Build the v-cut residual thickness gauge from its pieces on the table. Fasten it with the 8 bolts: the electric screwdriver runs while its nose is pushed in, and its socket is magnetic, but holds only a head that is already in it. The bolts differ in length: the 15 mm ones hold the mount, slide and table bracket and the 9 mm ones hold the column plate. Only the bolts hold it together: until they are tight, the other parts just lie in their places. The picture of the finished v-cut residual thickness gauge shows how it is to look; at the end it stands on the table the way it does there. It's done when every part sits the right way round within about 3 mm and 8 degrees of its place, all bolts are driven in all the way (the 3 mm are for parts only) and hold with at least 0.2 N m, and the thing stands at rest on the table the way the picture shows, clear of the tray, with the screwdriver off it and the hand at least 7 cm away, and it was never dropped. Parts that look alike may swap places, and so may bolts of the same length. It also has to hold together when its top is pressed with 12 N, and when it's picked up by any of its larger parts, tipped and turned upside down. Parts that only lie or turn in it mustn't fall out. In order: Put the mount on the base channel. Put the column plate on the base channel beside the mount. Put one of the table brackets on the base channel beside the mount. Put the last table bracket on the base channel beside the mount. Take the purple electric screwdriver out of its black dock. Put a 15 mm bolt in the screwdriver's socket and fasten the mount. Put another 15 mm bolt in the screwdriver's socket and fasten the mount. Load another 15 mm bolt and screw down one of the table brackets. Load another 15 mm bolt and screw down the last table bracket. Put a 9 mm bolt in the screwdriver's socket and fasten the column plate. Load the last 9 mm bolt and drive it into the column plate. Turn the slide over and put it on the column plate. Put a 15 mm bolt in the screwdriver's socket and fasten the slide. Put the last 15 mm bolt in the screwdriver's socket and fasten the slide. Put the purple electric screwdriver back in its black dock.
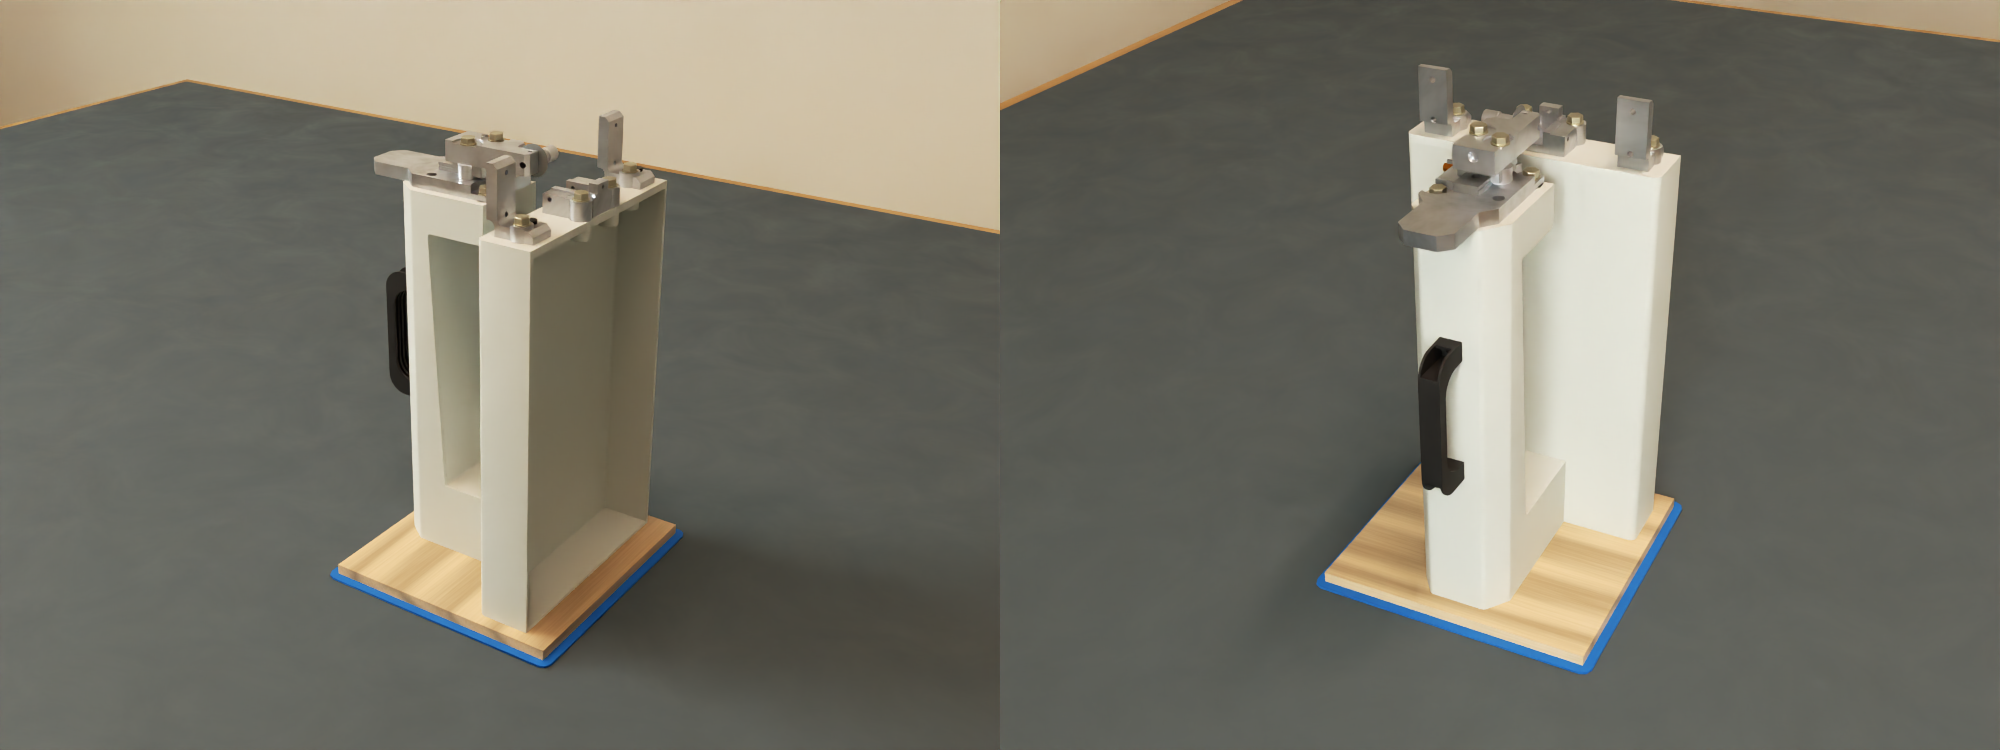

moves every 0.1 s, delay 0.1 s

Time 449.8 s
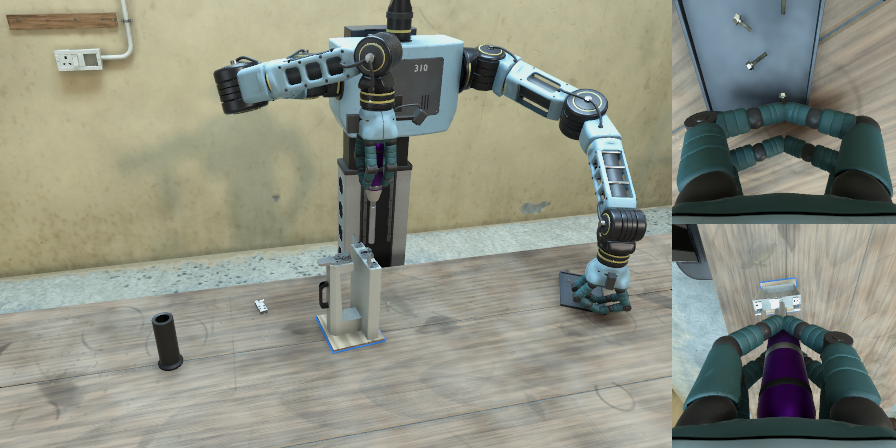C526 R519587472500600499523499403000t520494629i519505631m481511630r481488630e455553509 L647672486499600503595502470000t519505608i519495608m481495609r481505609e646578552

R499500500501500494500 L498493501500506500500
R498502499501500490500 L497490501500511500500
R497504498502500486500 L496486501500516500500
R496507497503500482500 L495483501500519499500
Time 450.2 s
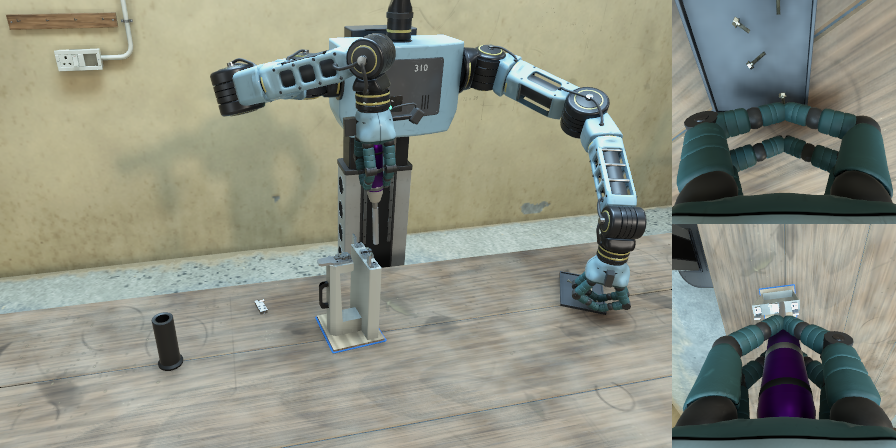C526 R519588472508600500523498403000t520494629i519505631m481511630r481488630e453554510 L647669486499600503592502462000t519505608i519495608m481495609r481505609e647577552

R496507496504500480500 L493481501500521500500
R496508496505500479500 L492480500500522500500
R496508496505500478500 L491481500500523500500
R497508496504500478500 L491481500501523500500
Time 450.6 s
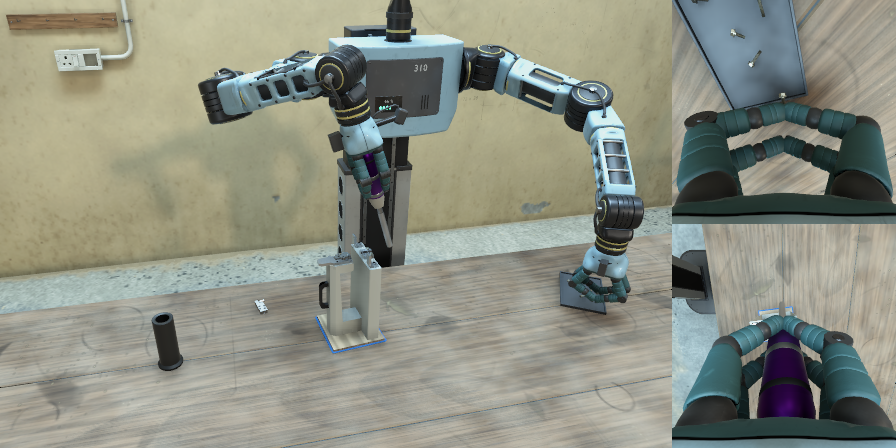C526 R519591470531595505522498403000t520494629i519505631m481511630r481488630e446559513 L645663485500600503580501440000t519505608i519495608m481495609r481505609e649573553

R497508496504501478500 L490482501501523500500
R497509496504501478500 L489483500501523500500
R497509496505500478500 L488483500500523500500
R497509496505500478500 L488484499500523500500
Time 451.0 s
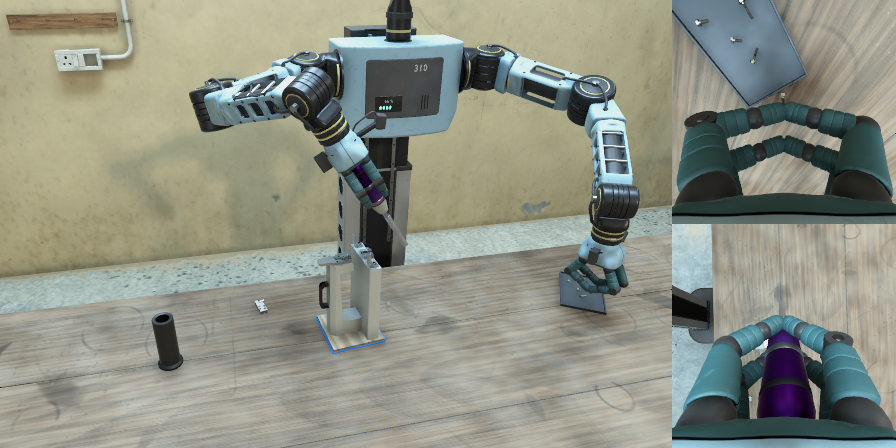C526 R519594469554583509521497402000t520494629i519505631m481511630r481488630e439565518 L641657485502600503561502420000t519505608i519495607m481495609r481505609e650570554

R497509497505500478500 L488483499501523500500
R497510497504501479500 L487484499501523500500
R497511497504500479500 L486483499501523500500
R497511497504500479500 L485483499501523500500
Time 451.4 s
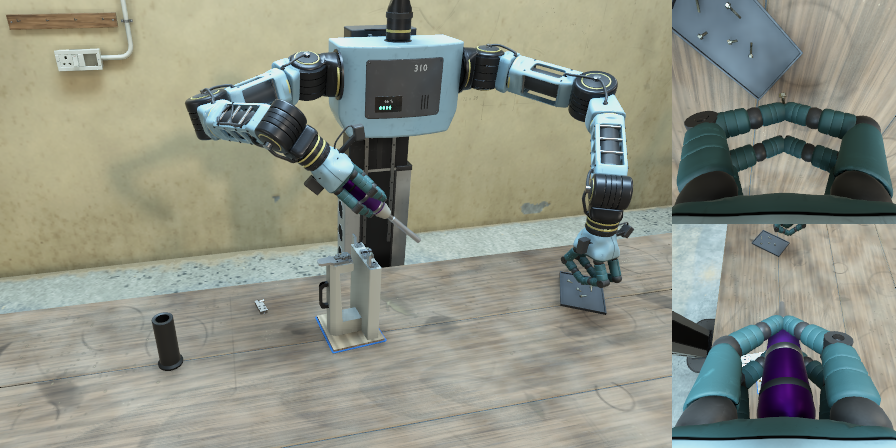C526 R519597467574566514520498402000t520494629i519505631m481511630r481488630e435570522 L636652485503600503536502407000t519505608i519495607m481495609r481505609e650568553

R498511498505500478500 L486484499501523500500
R499511498505500478500 L486484499501523500500
R499511498505500478500 L486485499501523500500e496491494
R499511498504500479500e506518501 L486485499501523500500
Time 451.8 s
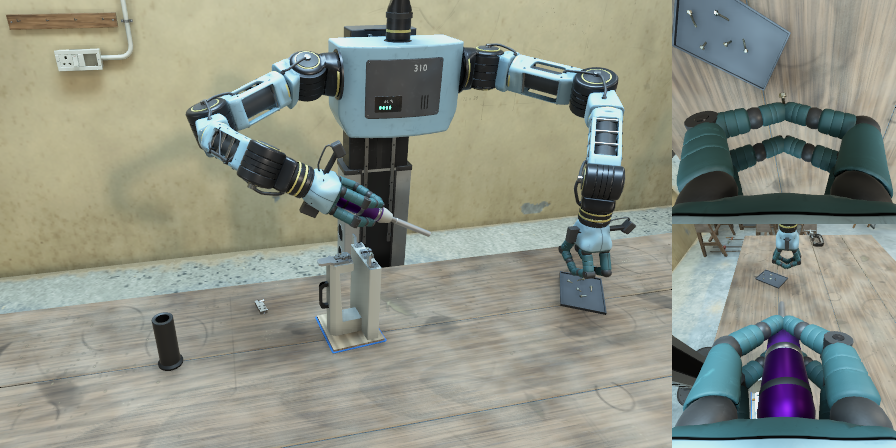C526 R518601466590541518520498402000t520494629i519505631m481511630r481489630e435578525 L631646484504600503506503400000t519505608i519495607m481495609r481505609e650564552

R499511498504500479500 L486485499501523500500e495492494
R499510498504501479500 L485484499501523500500
R501512500505500480500e516529501 L485486500502522500500
R503509501504500481500 L485485499502522500500
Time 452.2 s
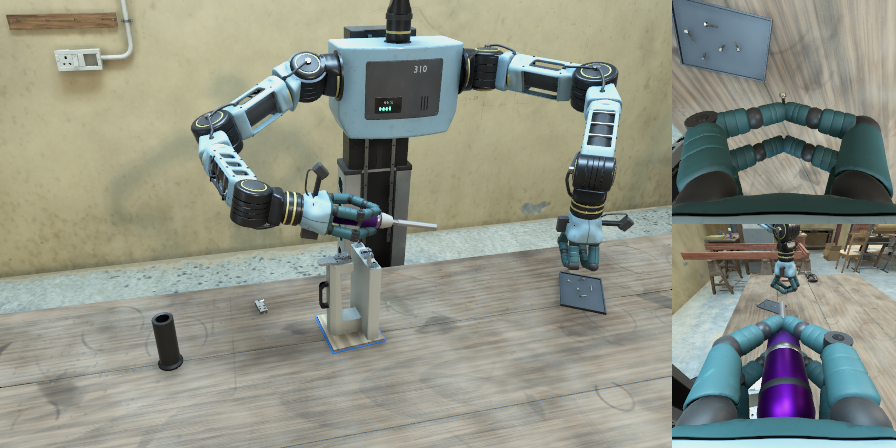C526 R518604464597516519519499402000t520494629i519505631m481510630r481489630e437585526 L626641483505600503478504402000t519505608i519495607m481495609r481505609e648561551

R506509502503500484500e519529502 L485486499502523500500
R507506503502500488500 L485488500501523500500
R508504504502500493500e513518501 L484488500501523500500
R507501504 L484488500501523500500
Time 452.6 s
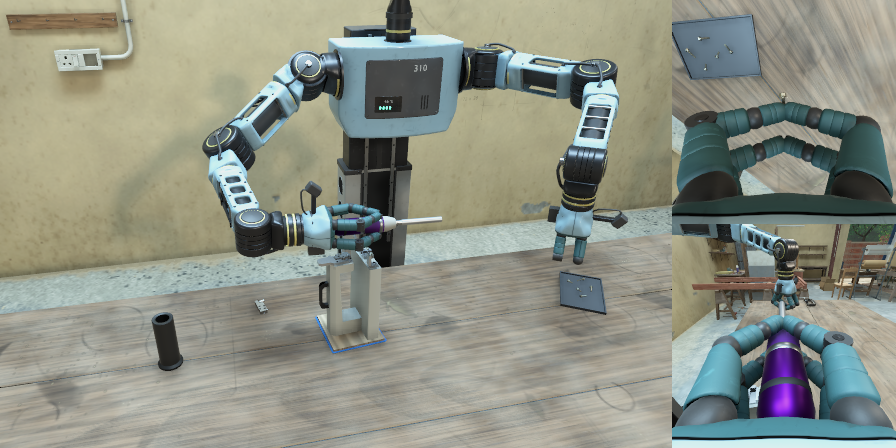C526 R520607465598500519519499402000t520494629i519505631m481510630r481489630e443593527 L620636483507600504453506412000t519505608i519495607m481495609r481505609e647559549

R506499503 L484487499502523500500
R503498502 L485487498502523500500
L485487498502522500500
R501499502 L485487499501523500500i500510493
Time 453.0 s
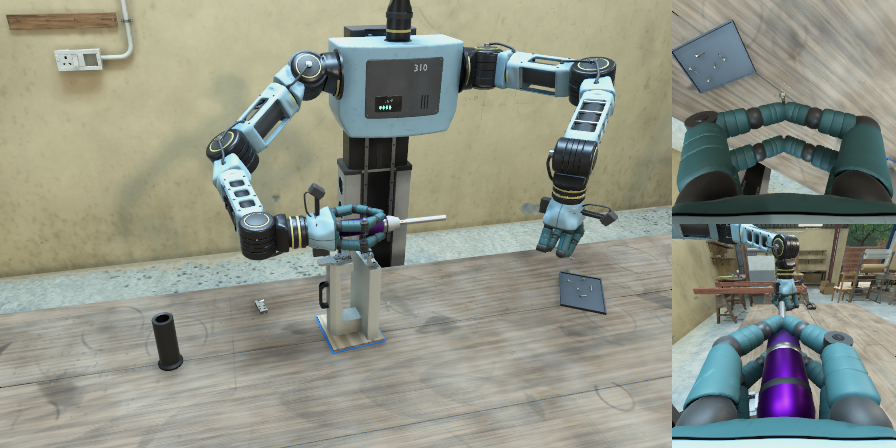C526 R521607465598499519519499402000t520494629i519505631m481510630r481489630e443595527 L616633482508600504433508426000t519505608i519495607m481495609r481505609e645558548

L485487499501523500500
L485488499501523500500
L484488499502522500500
L483488499502522500500
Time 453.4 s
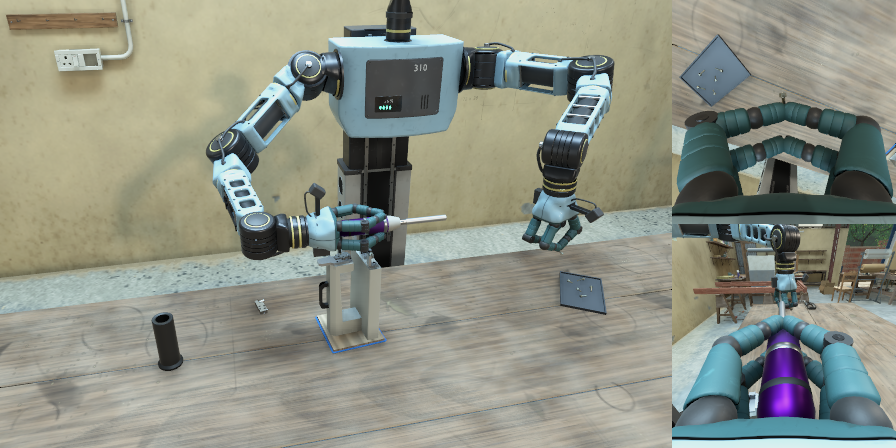C526 R522607465598499519519500402000t520494629i519505631m481510630r481489630e443595527 L610628481509600503414509450000t519505608i519495608m481495609r481505609e642556545

L483488499502523500500
L483488499502523500500
L483488498502523500500
L482487498502523500500
